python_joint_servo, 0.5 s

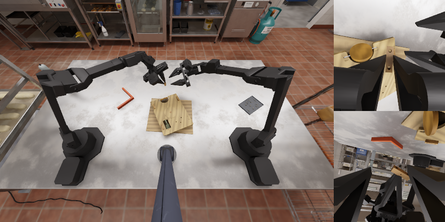R joints 33 29 88 80 58 54, 424 -28 905, -12 92 -37, -94 -23 -26, 46. L joints 46 26 72 23 61 50, 395 19 914, 1 -50 -87, 19 -85 49, 8. Head 0 60. Camera -93 0 1412, 50 0 -87, 0 -100 0
right.servo_j([0.580, 0.513, 1.540, 1.400, 1.012, 0.943])
right.gripper.move(0.046)
left.servo_j([0.810, 0.455, 1.253, 0.397, 1.065, 0.876])
left.gripper.move(0.008)
head.move(0.001, 1.046)

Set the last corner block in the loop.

right.servo_j([0.579, 0.567, 1.503, 1.472, 1.061, 0.561])
left.servo_j([0.761, 0.454, 1.372, 0.688, 1.065, 0.874])
left.gripper.move(0.000)
